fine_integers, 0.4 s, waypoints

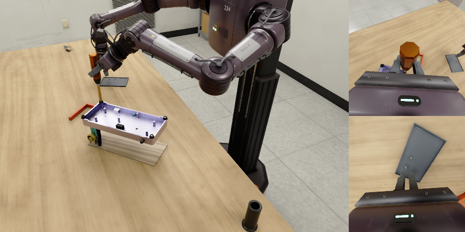R 545 -484 49, 0 0 -100, -3 100 0, 10. L 652 -67 284, 62 -45 -64, -59 -81 -1, 29. Base. Camera 757 924 782, -33 -73 -60, -91 41 0
54502,-48423,4941,414,-31385,23,1011,65150,-6653,28354,24990,-8207,11797,2899,0,0,0

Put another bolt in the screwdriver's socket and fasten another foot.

54538,-48429,4929,416,-31382,18,1011,65186,-6717,27680,24971,-8177,11744,1992,1,2,-2
